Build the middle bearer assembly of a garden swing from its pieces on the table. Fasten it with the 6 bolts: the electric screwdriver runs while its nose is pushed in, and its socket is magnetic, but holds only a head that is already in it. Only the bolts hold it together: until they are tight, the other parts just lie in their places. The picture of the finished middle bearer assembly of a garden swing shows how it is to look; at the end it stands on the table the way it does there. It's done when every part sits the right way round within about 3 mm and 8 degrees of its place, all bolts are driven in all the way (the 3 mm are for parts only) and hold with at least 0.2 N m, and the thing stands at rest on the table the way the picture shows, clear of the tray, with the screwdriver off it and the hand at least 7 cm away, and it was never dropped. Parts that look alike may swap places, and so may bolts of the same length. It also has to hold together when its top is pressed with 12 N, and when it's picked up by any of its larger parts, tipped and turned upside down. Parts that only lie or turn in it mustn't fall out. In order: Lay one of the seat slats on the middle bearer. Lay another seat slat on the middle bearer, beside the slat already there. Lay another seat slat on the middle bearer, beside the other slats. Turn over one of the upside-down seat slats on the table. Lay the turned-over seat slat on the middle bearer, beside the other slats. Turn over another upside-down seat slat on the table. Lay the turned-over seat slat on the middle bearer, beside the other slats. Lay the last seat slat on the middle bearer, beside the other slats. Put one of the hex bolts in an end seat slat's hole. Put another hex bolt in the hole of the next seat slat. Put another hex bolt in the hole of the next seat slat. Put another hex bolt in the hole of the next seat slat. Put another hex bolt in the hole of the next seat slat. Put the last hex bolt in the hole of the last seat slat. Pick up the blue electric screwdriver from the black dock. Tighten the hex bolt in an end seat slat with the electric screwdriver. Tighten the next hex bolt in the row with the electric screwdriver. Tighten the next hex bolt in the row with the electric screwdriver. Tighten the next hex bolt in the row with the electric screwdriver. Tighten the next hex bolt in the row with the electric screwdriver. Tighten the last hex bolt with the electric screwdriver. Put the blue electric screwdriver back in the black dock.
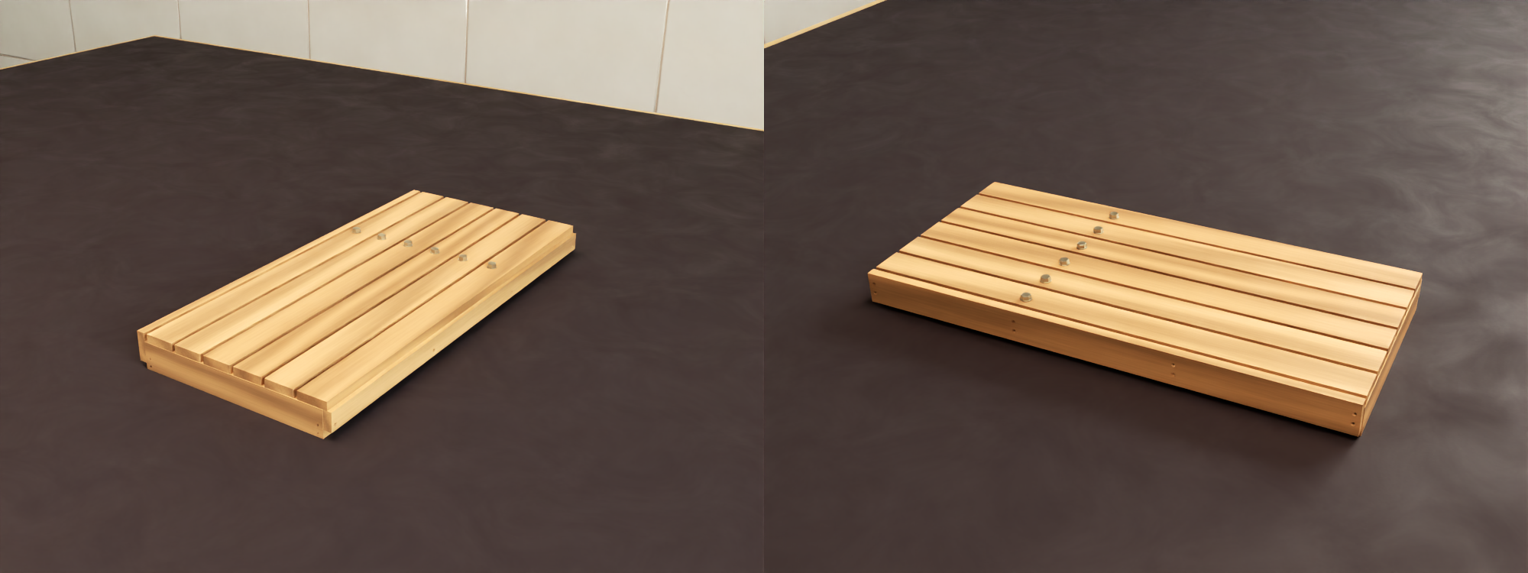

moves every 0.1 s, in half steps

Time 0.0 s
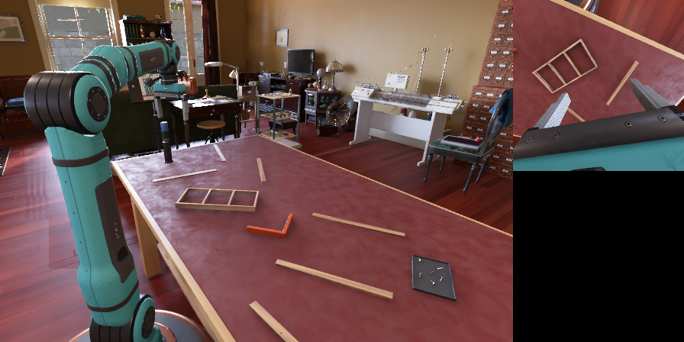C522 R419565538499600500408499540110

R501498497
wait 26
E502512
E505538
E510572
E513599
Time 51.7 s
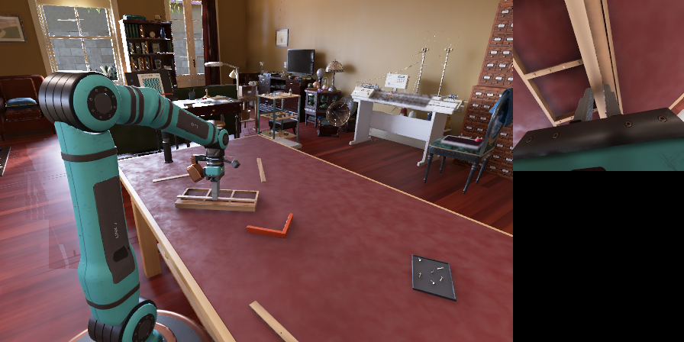C522 R458639513497598479489479403020

hold
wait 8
R500500498
R500502498
R502504500
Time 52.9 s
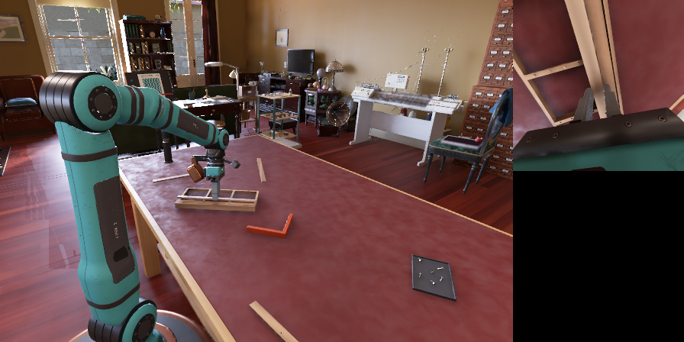C522 R459639513497598479489479403020

R502504500
R502504500
R502502498502498500500
R500502498
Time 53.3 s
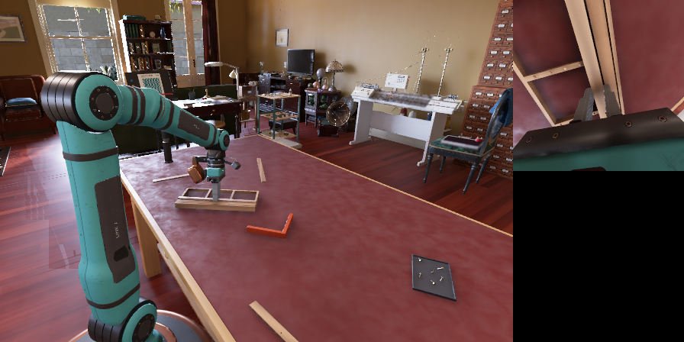C522 R459640513497598479489479403020

hold
hold
hold
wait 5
R500498498500500500506
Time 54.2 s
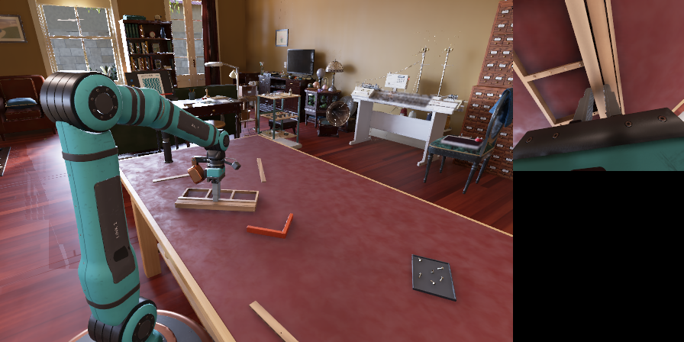C522 R459640513498598480489480403020

hold
hold
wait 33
R498494500
R498488500500500500505
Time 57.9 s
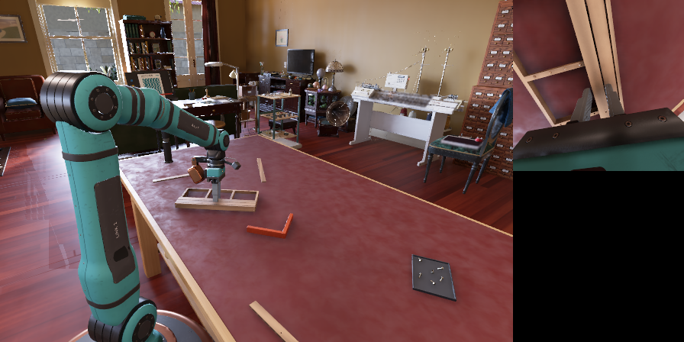C522 R459640513498598480489480403026

R500478498
R501468494500502500500
R506460481
R512460466502506500500
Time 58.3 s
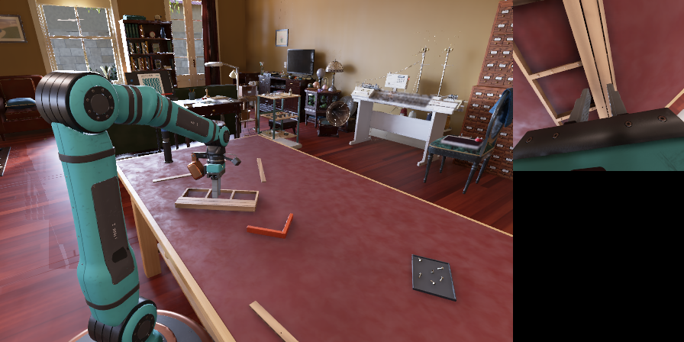C522 R460635512497598480489480403031

R522464443502508500500
R529470422502512500500
R537480404502514500500
R542488394504516499504
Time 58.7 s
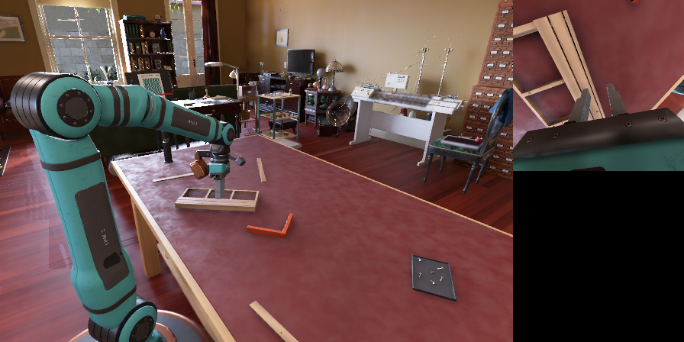C522 R465630498496598482482482403031

R545494386504516497500
R546498383504516497500
R544498379503516497500
R544500380503518497500
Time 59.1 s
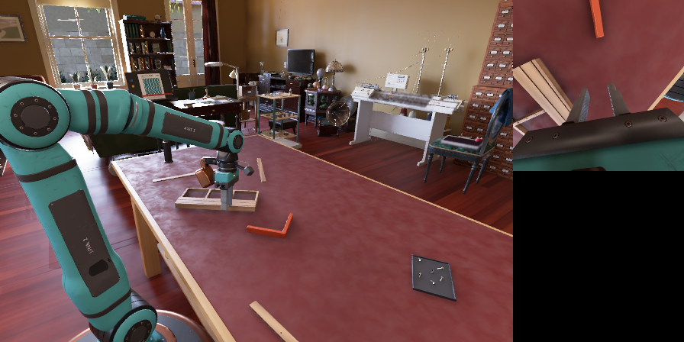C522 R473630478495599486472485405035

R544500382503518497500
R544500384503518497500
R544500381503518497500
R545500379503518497500
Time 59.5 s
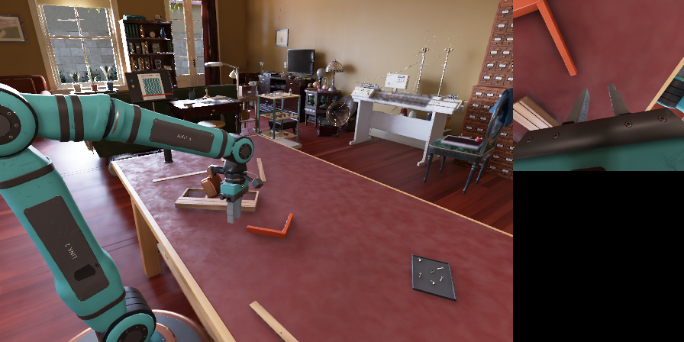C522 R480630461494599489463487408035

R546500378503518497500
R545498378501518497500
R544498378501518497500
R545496379501516497504
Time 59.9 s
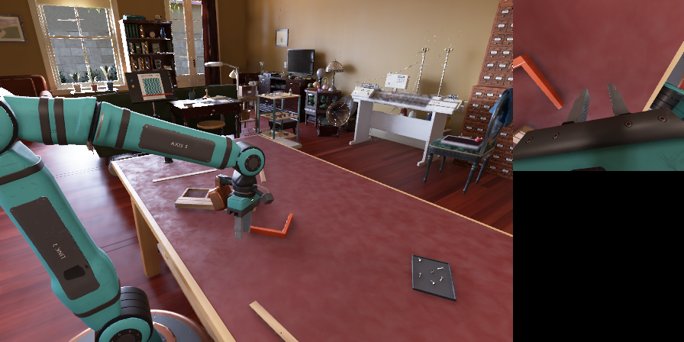C522 R489630437494600492452490413035

R544498379503516496500
R545498380501518495500
R545500380501518495500
R547502380500518496500
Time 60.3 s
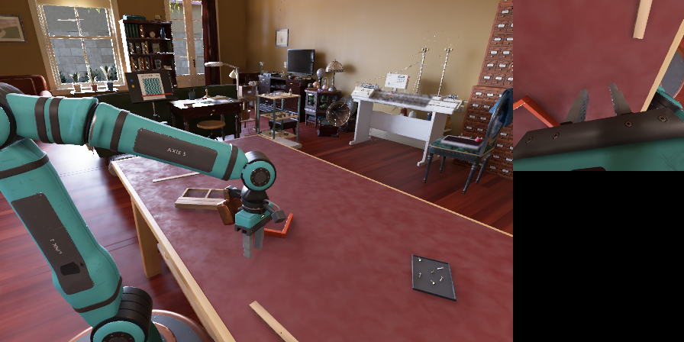C522 R496630420496600495444493417039

R548502378501518497500
R550502378500518497500
R548500378502518496500
R547500380502518496500
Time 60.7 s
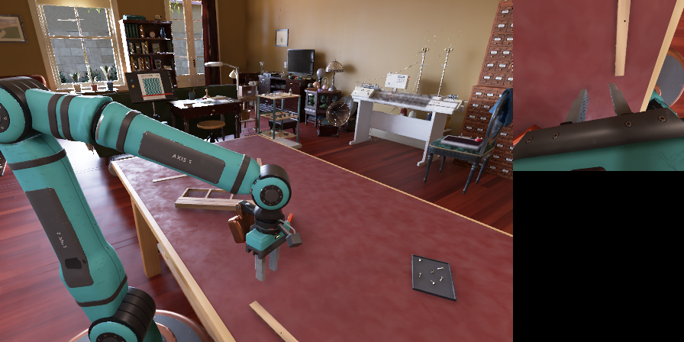C522 R505631396497600497434496425039

R548500381502518496500
R548500379500518497500
R546502382500516497500
R541504388500516497500
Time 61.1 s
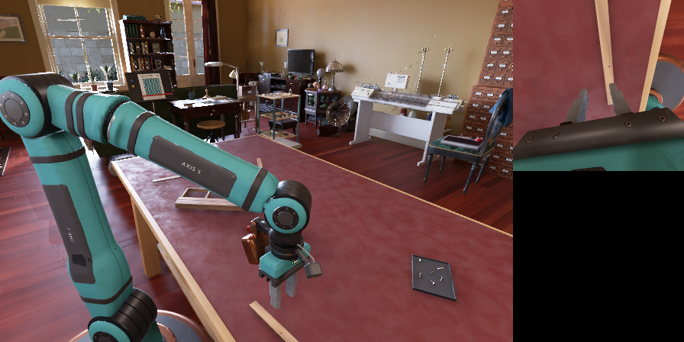C522 R513631376498600499427498432039

R536510404500514497500
R532518418500512497500
R523524440500508497500
R515526460
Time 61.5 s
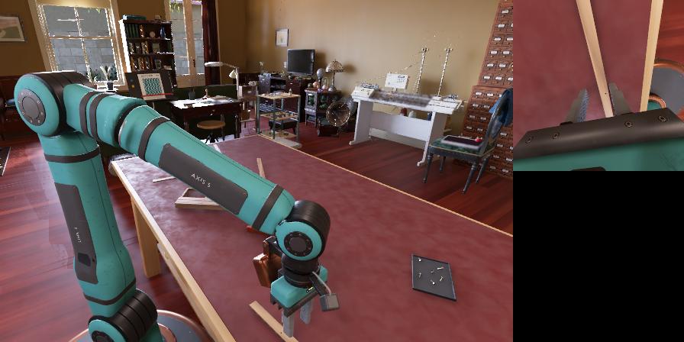C522 R519635363500600500422500437039

R506522479498502499500
R502518488498502499500
R499510494
hold
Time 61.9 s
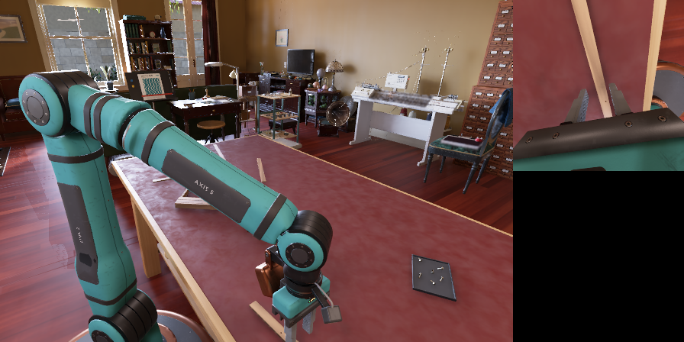C522 R519638361500600500422500438039

hold
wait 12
R498500499
R498506499
R498514496500500500497
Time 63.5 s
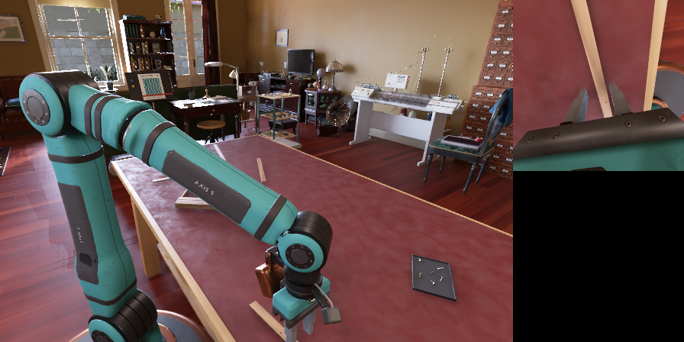C522 R519638361500600500422500438039

R498522493
R496526492500498500497
R498526493
R498522493500498500497
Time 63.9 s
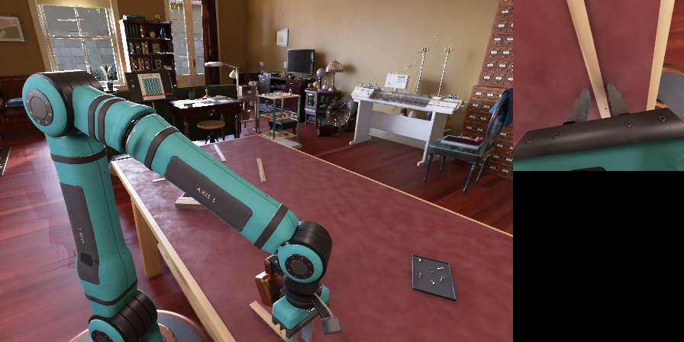C522 R519643360500600500422500437030

R498516496
hold
R498502499
hold
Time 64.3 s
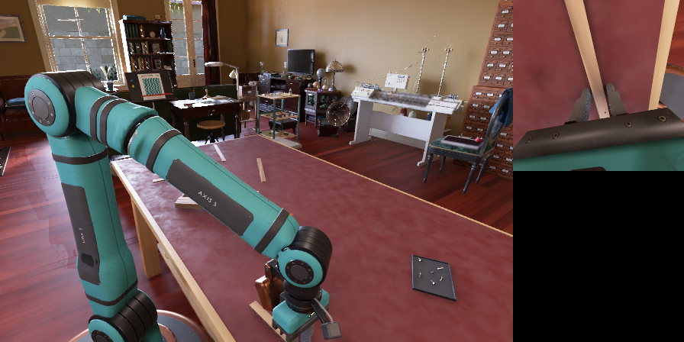C522 R519645360500600500423500437030

R498498499501500498497
hold
R497498500500500500497
R497498500500500500500
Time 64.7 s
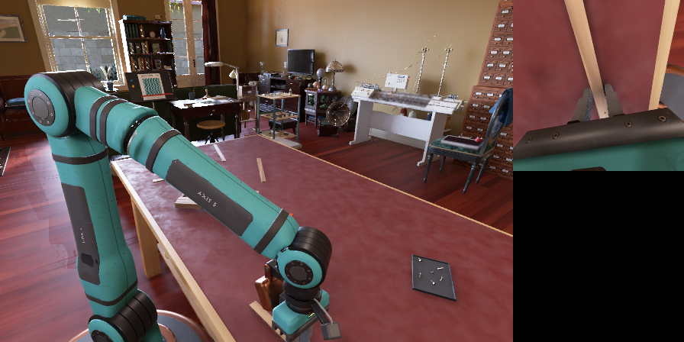C522 R519645360500600500422500437024

R498498499500500500497
R498498499
R498498499500500500497
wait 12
R498492499
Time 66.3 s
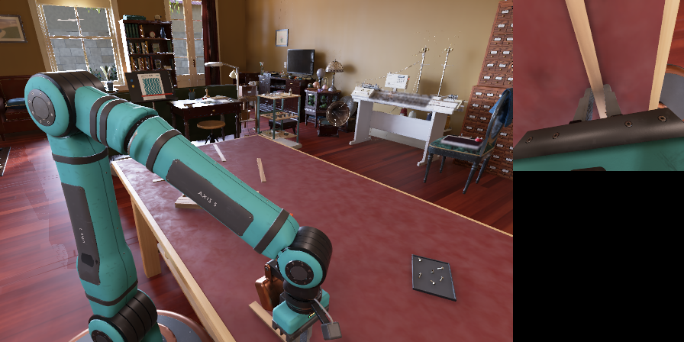C522 R519645359500600500422500437020

R498484499
R498468499
R499452502
R494440511
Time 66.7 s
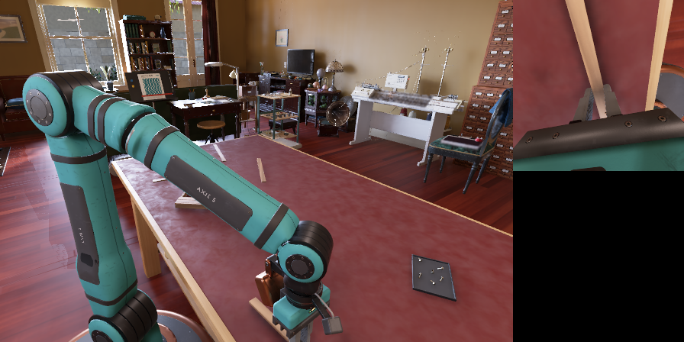C522 R520641359500600500423500437020

R487438525500496500500
R478444546500494500500
R472452565499490502500
R465468585499488502500
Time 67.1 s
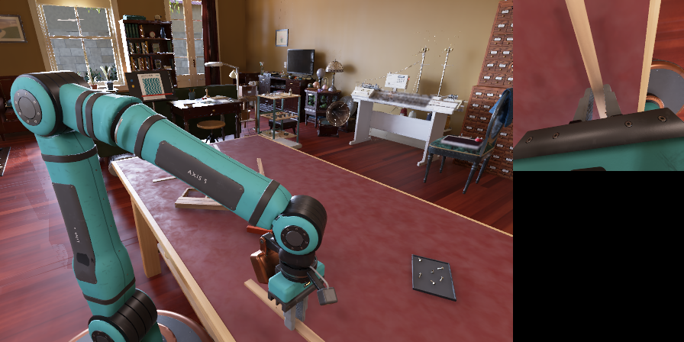C522 R517632365500600500424500435020

R459482602499486502500
R453492611499484501500
R452498615500484503500
R453500616500484503500
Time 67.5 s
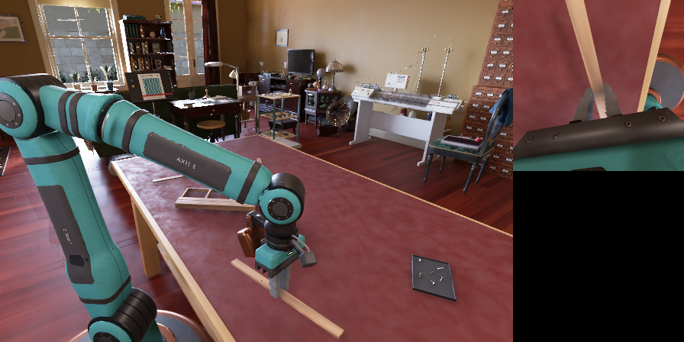C522 R510629385499600498431497428020

R451502619500484503500
R454500621499482501500
R455498619500482503500
R458496618500482503500
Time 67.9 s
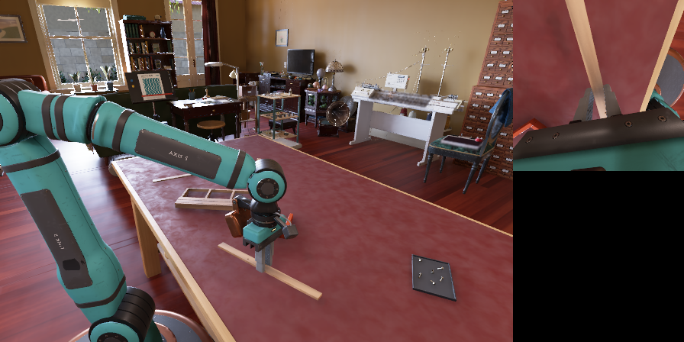C522 R502629406498600496439495421020

R457496617500484503500
R455498618501484502500
R455500617501484502500
R456502618501482502500
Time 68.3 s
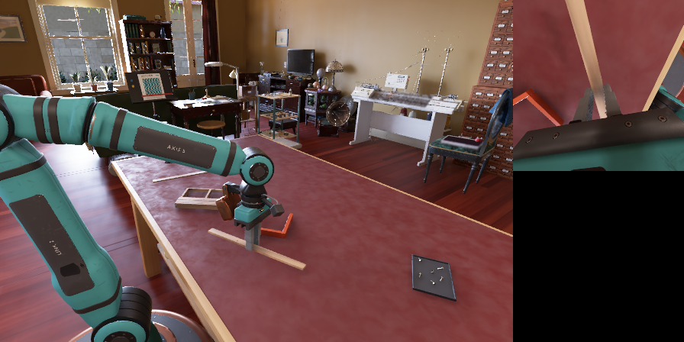C522 R494629426497600494446494416020

R458502617499482503500
R456502617499482503500
R454500618499484503500
R452500618501484502500
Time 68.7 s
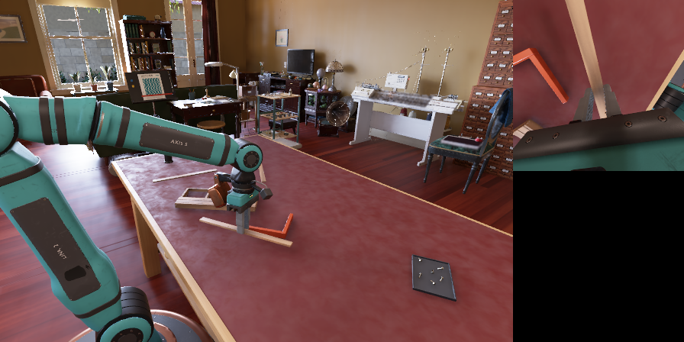C522 R487629447497600492456491411020

R450498619501484502500
R450498619499484503500
R450498620499484503500
R454498620499482503500
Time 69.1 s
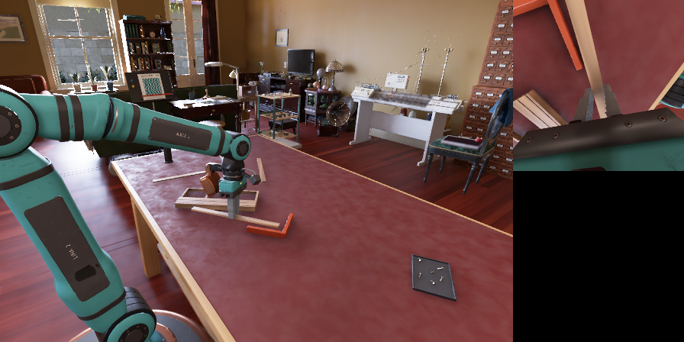C522 R478629467497599490465490407020

R455500622499482503500
R455500620499482503500
R454500620499484503500
R455500617501484502500
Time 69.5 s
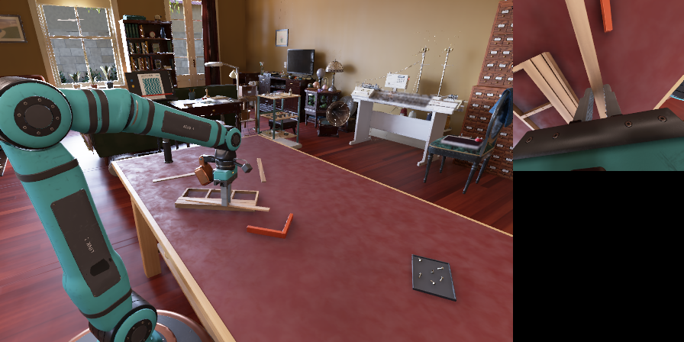C522 R471629488498599488475488404020

R456498617501484502500
R459502611500484502500
R463508604498486502500
R468516587498488502500
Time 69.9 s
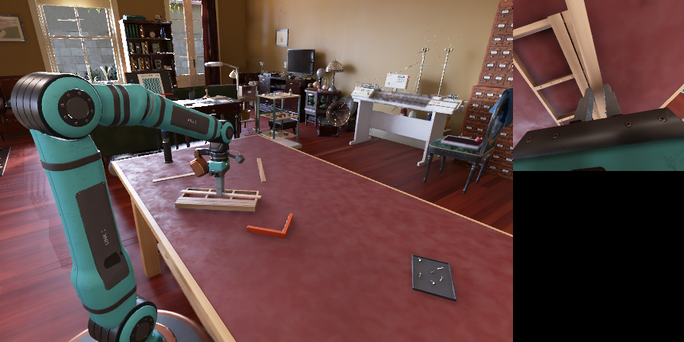C522 R463630507498599487484487402020

R473524571498490500500
R481530549500492500500
R488534532
R496530515
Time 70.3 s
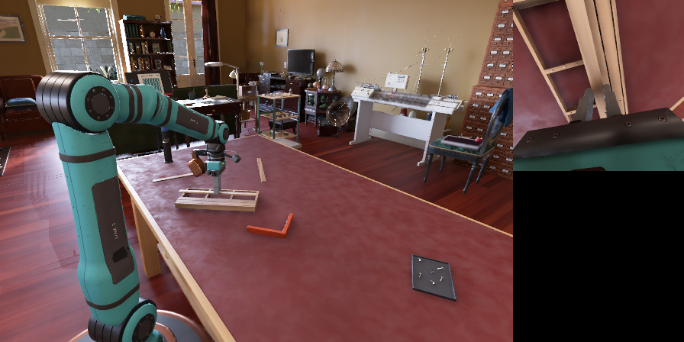C522 R460634517499599485489485402020

R498524504
R498516500
R498508500
hold
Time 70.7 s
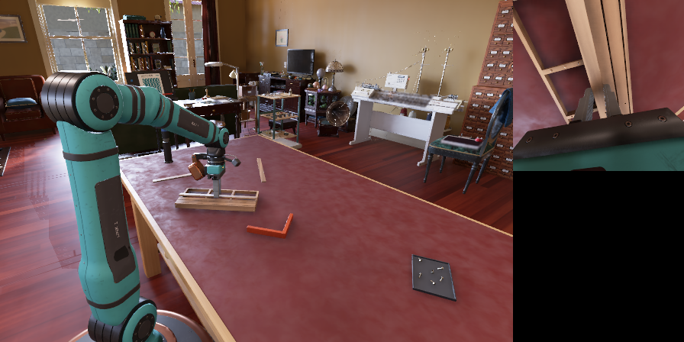C522 R459639519499599486489486402020

R500500500
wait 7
R500500498
R500502500
R500504500
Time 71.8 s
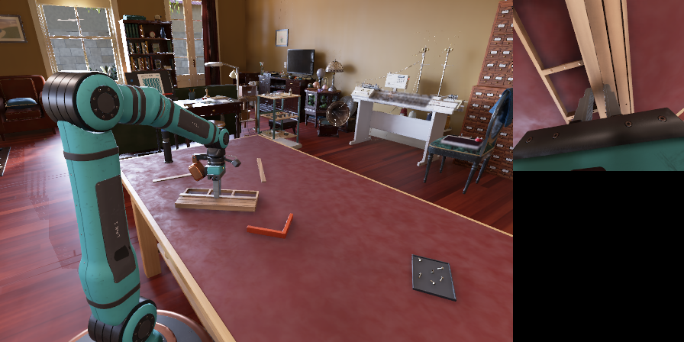C522 R460639519499599486489486402020

R500504502
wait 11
R500498498
hold
hold
hold
hold
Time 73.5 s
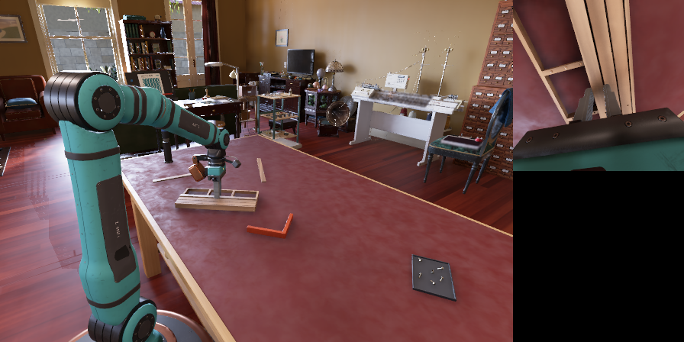C522 R460640519499599486489486402020

hold
hold
hold
hold
R500498498500500500506
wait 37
R500496500
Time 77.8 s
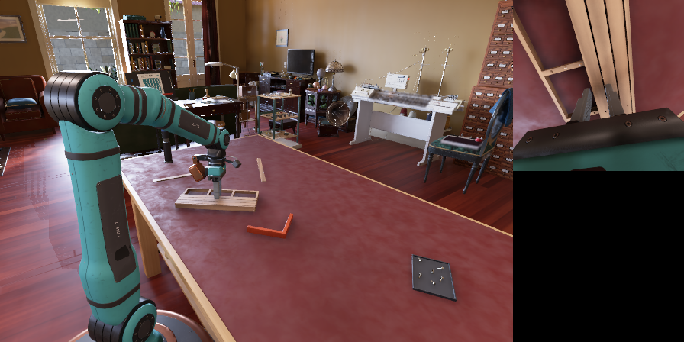C522 R460640519499599486489486402026

R500492498
R500484498500500500505
R498474500500498500500
R499466506
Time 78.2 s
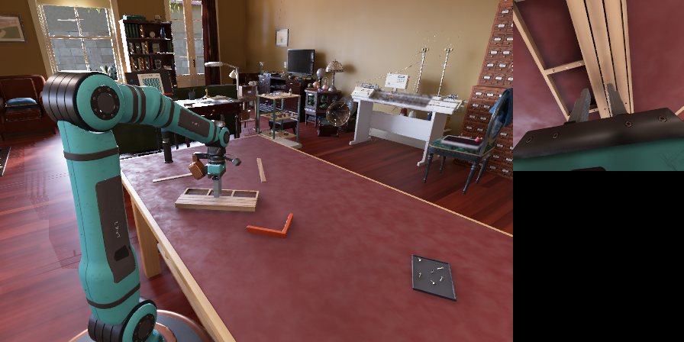C522 R460638519499599486489486402031

R496460521502496500500
R494460539502492500500
R490464561504488502500
R489472581504484502505
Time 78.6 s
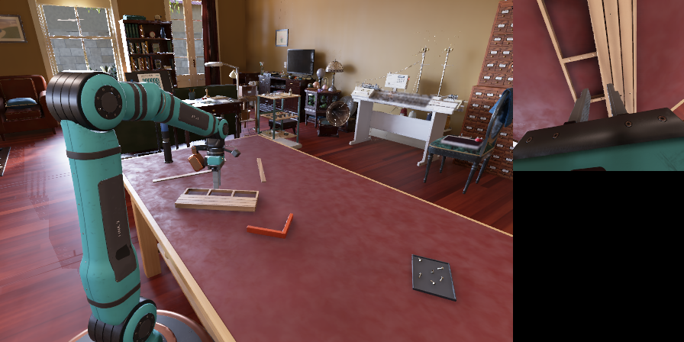C522 R459631525499599487493487401031

R487482599504482502500
R485490613506478502500
R482494620506478502500
R482496622508476502500
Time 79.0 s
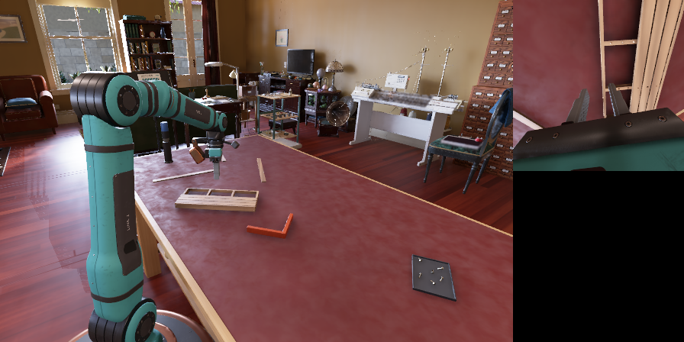C522 R457629544500599490506490401036

R479494623506476502500
R479496623508476503500
R478496624506476503500
R479496624508476503505
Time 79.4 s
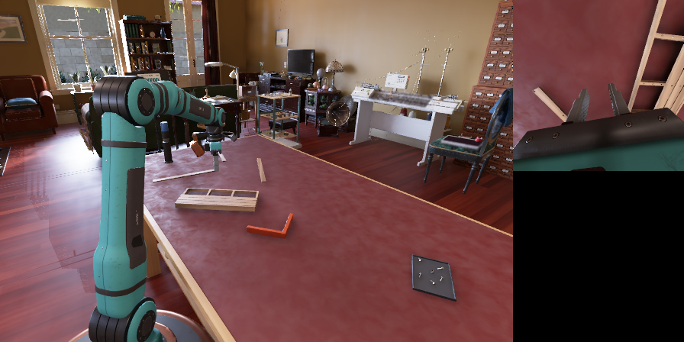C522 R453629568499600493522493403036

R481494625507476504500
R482494623507478504500
R483498618505478504500
R484504610506480502500
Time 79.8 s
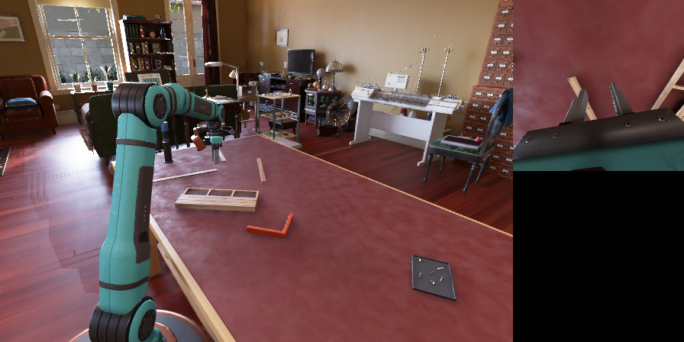C522 R450628587498600496534497406041

R488512593506482502500
R491518574506486502500
R492522549504490502503
R496522529502494501500
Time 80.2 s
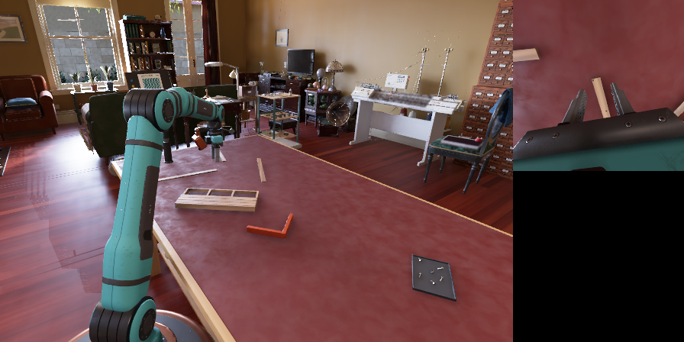C522 R448632602497600498543499410044

R499518513502496501497
R500512504
R503506499
hold
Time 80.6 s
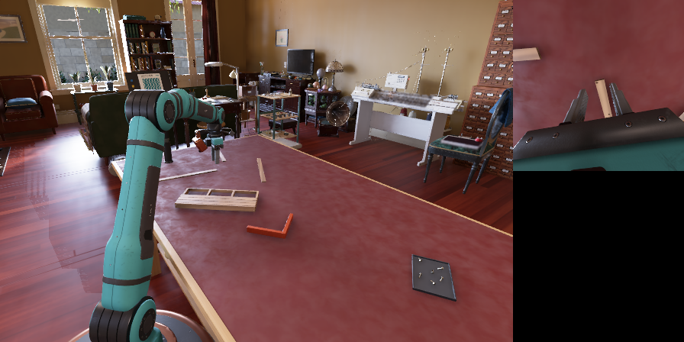C522 R447635604497600498544500410041

R501498498
hold
R499496497500500500503
hold
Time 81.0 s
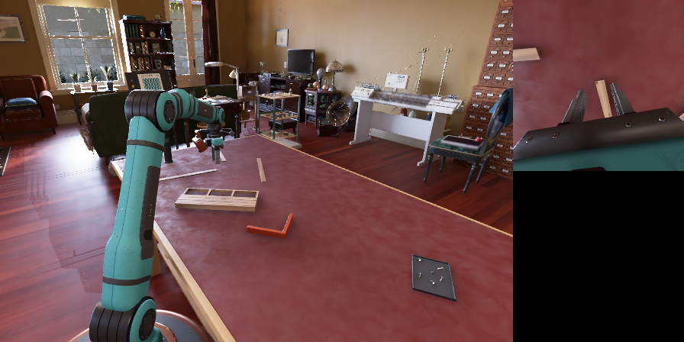C522 R447635604497600498544500410044

R501498498500500500497
R501498498
hold
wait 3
R501496498500500500503
